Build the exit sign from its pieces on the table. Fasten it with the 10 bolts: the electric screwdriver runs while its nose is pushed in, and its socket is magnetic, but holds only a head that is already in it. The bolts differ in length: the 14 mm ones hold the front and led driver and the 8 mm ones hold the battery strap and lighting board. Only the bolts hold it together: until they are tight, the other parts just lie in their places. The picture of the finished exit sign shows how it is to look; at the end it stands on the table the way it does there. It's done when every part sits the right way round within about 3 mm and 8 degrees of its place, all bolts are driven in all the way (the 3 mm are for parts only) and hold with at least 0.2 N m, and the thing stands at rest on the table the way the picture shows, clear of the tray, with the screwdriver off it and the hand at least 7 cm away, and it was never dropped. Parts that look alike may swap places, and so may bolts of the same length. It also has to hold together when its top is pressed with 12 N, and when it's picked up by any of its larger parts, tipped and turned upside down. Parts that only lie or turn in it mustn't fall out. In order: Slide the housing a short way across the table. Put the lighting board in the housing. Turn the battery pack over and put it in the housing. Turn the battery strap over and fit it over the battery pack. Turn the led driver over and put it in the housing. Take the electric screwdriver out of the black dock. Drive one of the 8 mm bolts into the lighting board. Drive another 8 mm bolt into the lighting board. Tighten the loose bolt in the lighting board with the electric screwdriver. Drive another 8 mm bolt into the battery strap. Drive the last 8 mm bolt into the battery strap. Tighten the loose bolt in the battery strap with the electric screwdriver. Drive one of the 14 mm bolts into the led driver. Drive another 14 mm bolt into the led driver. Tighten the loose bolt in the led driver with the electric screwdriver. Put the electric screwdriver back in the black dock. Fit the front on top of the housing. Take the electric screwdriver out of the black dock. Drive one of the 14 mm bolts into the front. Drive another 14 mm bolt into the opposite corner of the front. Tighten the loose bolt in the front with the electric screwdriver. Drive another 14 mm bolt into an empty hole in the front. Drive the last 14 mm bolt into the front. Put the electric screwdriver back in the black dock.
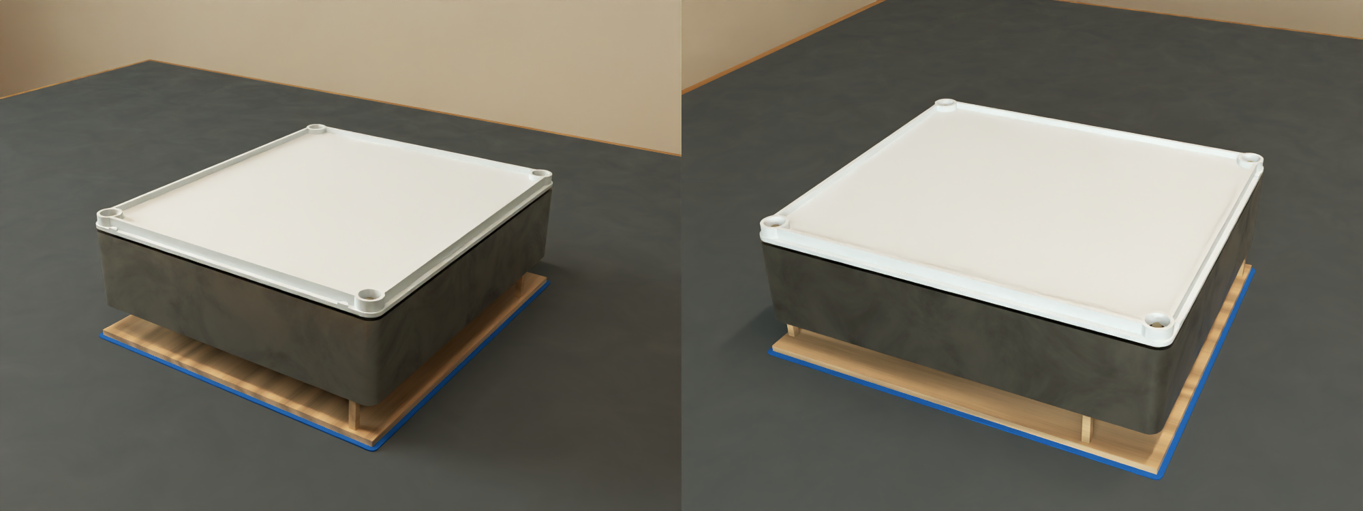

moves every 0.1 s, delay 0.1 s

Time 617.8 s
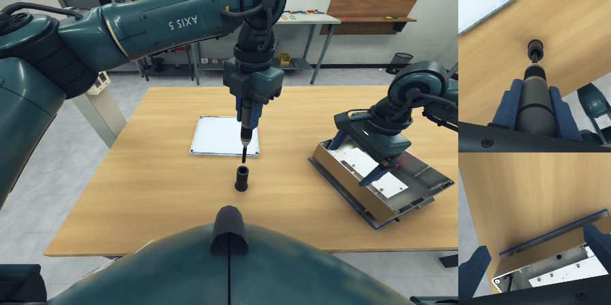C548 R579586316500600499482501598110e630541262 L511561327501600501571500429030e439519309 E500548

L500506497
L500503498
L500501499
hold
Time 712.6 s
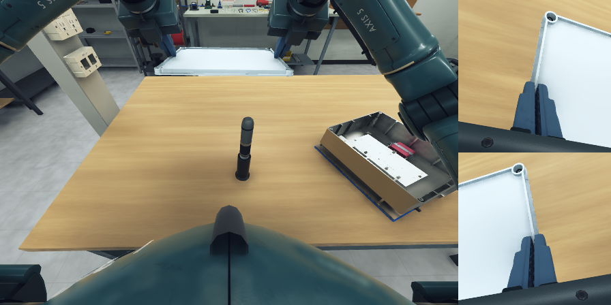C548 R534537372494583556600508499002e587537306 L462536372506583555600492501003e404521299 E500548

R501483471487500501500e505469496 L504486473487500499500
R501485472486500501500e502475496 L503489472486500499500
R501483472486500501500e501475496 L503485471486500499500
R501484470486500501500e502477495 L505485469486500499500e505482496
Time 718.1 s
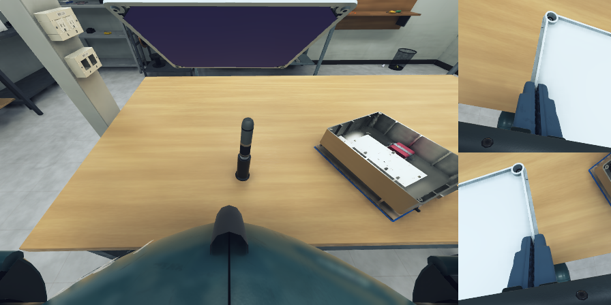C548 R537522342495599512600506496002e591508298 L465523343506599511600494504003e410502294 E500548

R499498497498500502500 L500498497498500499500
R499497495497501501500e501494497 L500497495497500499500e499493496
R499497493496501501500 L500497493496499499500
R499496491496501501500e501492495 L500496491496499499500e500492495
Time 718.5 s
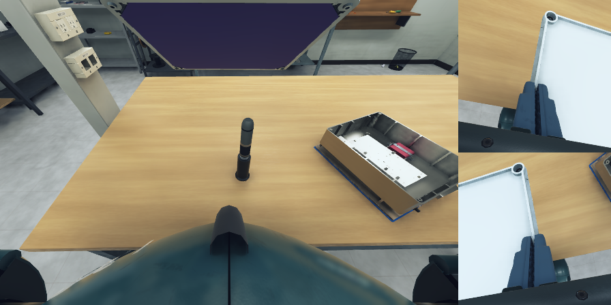C548 R537522341494599508600506496002e591507298 L465523341506600508600494504003e410500293 E500548

R500495490495501501500 L500496490495499499500
R500495490494501501500e500489494 L500495489494499499500e501493495
R500496490494501501500e501488494 L500495489493499499500
R500495489494501501500e501488493 L500495489494500499500e502493496
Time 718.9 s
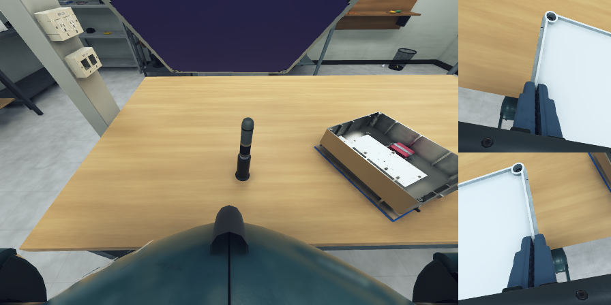C548 R537521337494600501600506495003e591504296 L465521337507600500600493505003e410497292 E500548

R500495489494501500500e500489494 L500496489494500500500
R500495490494500500500e499490494 L500496489494500500500e502493496
R500496490494500500500e500490494 L500496489494499500500
R500496489494501501500e500490493 L500496488494499499500e501494496
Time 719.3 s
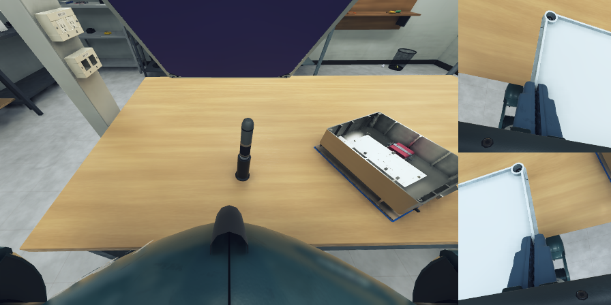C548 R537519332494599492600506495003e591499293 L465519332506599491600494505003e410495290 E500548

R501495488494501501500e501490492 L500496489494499499500
R501495488494501501500e500490493 L500495489494499499500e502494496
R501496488494501500500e499490493 L500496489494499500500
R500496489494500500500e499489493 L500496489494500500500e502493496
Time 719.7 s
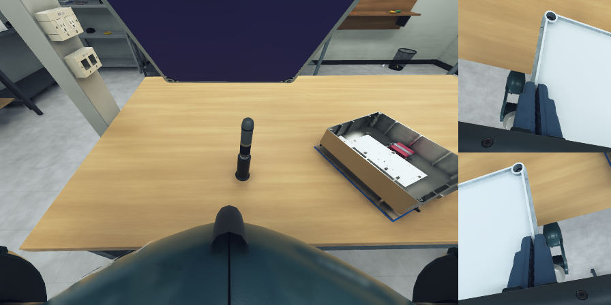C548 R537518327493598483600506493003e591495291 L465518328507598483600494506003e411492289 E500548

R500496489494500500500e498489493 L500496490494500500500
R501496490494500500500e498490493 L500496490494499500500e502493496
R501496491495501500500e498491493 L500497490494499500500
R500496492496501500500e498492494 L500496491495499500500e502493495
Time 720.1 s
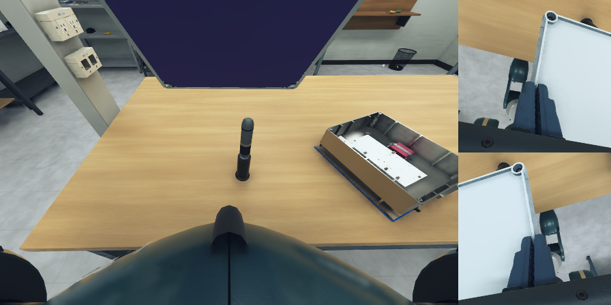C548 R538516323494597475600505493003e591491288 L465517323507596474600495507003e412490288 E500548

R500497494497500500500 L499496493496500500500
R501498495497500500500e499495497 L500497496e502493495
L500498498
L500498499499499500500
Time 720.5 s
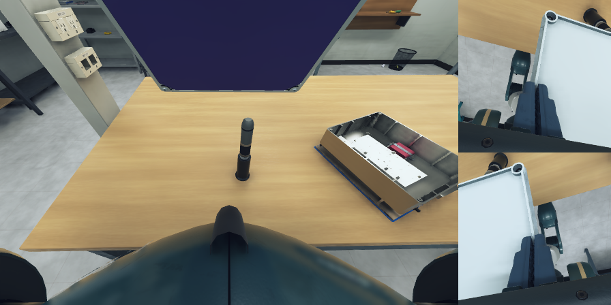C548 R538516321493595471600505493003e590488286 L465516321507595470600495507003e412488286 E500548

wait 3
L499499500
hold
E500490
E500467
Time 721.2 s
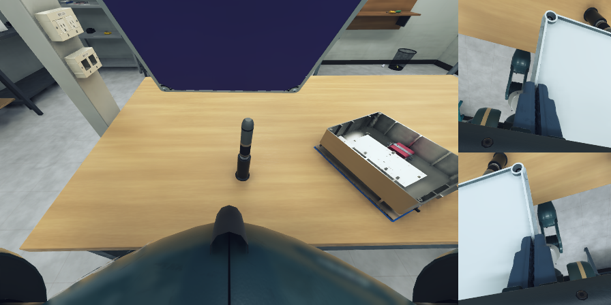C548 R538516321493595470600505493003e590488286 L465516321507595470600495507003e413487286 E500548

E500442
E500429
E500439
hold
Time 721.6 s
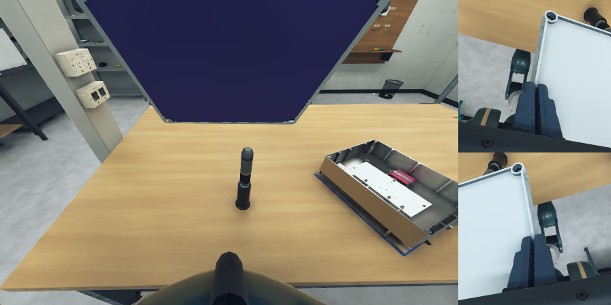C537 R538520318493595470600505493003e590492283 L465520319507595469600495507003e413492283 E500538

hold
hold
hold
hold
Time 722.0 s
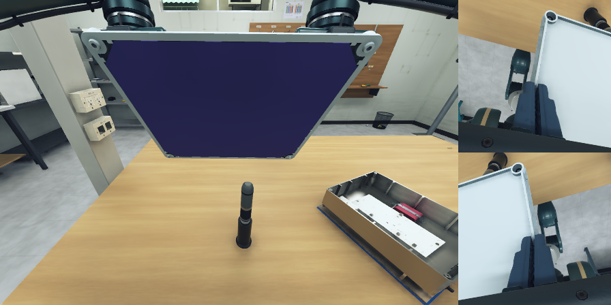C530 R538523317494595470600505493003e590495282 L465523317507595469600495507003e413495282 E500530

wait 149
R500498500 L499498500
R500493500e500493499 L499493500e500492498
R501484499e500484499 L500485500e500483498
R501476499e501476499 L500477500e500476499
R501472499e501473500 L500472500e499473500
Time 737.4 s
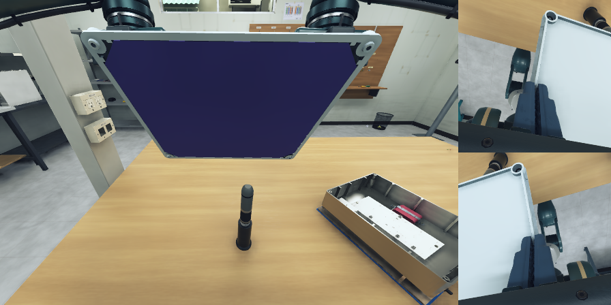C530 R537523317494595470600505493003e590495282 L465523317507595469600495507003e413494282 E500530

R500472500e501472500 L499472500500500500500e499472500
R500476500e501474501 L499475500e498475500
R500482500e502480501 L499481500e497480501
R501490500
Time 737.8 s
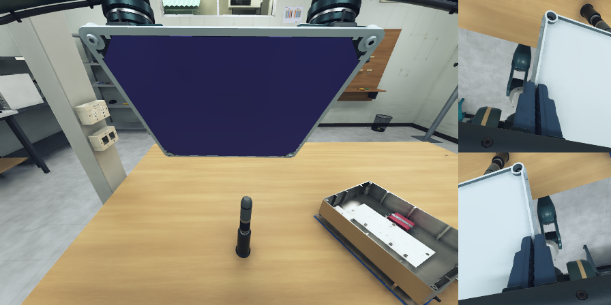C530 R537522317494595470600505493003e589494282 L465522318507595470600495507003e413494281 E500530

L500498500
hold
R500499500
L499498499
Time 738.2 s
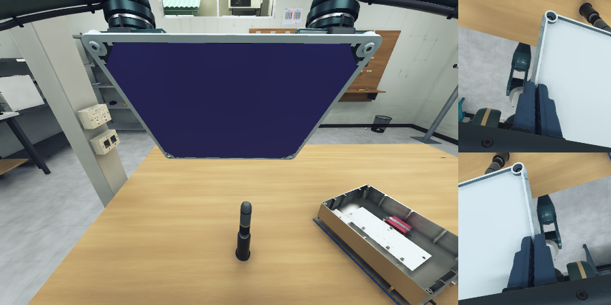C530 R538523317494595470600505493003e590495282 L465523318507595469600495507003e413494282 E500530

hold
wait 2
E500507
E500528
E500554
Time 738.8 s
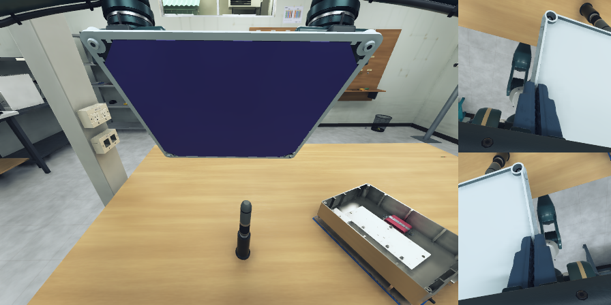C530 R537523317494595470600505493003e590495282 L465522317507595470600495507003e413494282 E500531

E500570
E500564
hold
hold
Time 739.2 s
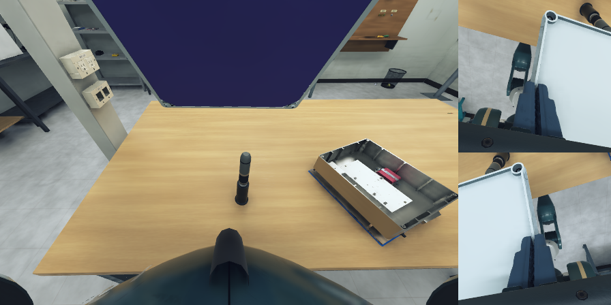C545 R537516320494595470600505493003e590488285 L465516320507595470600495507003e413488285 E500545

hold
hold
hold
hold
hold
hold
hold
hold
hold
hold
hold
hold
R501499500
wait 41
R500500501501501500500 L498500501501500500500
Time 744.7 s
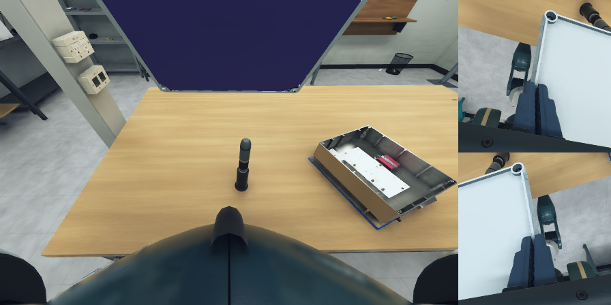C548 R538516320494595470600505493003e590488285 L465515321507595470600495507003e413487285 E500548

R499501502502501500500e499495496 L497502503502500499500e498496496
R497502504504502500500 L495503507504501499500
R495503506506502499500e498492494 L493504511506501499500e497496495
R494506508508502499500 L491507515508502499500
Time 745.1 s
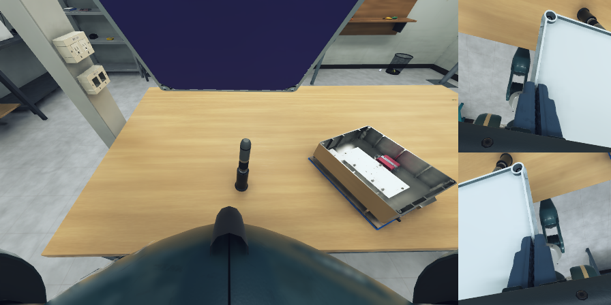C547 R536517322493596475600505492003e590486284 L464517323507596474600494505003e412486284 E500548

R493507509510503498500 L490509517510502499500
R492509511511503498500 L489510519511503499500
R491510511511503499500 L489510519511503499500
R490510511511504499500 L489511520511503499500
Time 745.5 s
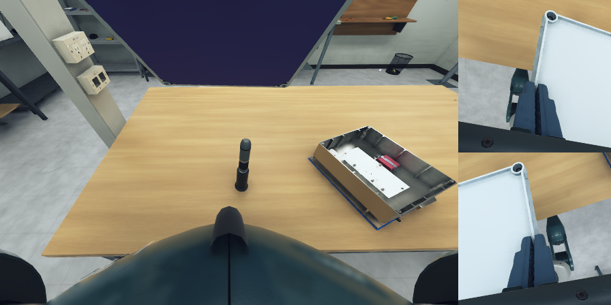C547 R533520326494599489599505489003e589485283 L460521330508599487600492501003e409487283 E500548

R489509512512504499500 L489511520512503499500
R489510512512504499500 L489511520512504499500
R488511511512504499500 L489510520512503499500
R488512510512504499500 L489510520511503499500
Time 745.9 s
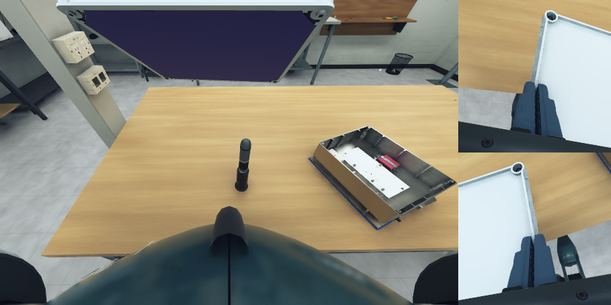C547 R528525331495600506599505485003e589484282 L456526338509600504599491494003e404490282 E500548

R488512509511504499500 L490511519511503499500
R488513510511504499500 L490512519511503498500
R488514511512504499500 L489512520512503498500
R488515512512504499500 L489514521512504498500
